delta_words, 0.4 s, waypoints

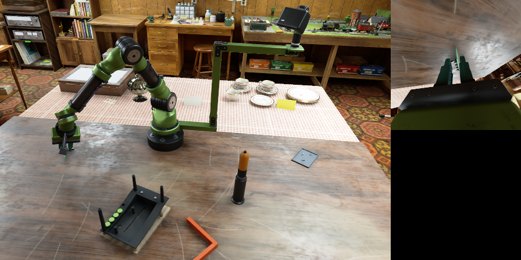R -508 673 883, -36 87 34, -88 -19 -44, 21. Camera 1515, 1 55 84, 100 -2 0

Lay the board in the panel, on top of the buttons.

R left 16 down 35 away 16 tipaway 2 cw 1 tipleft 1
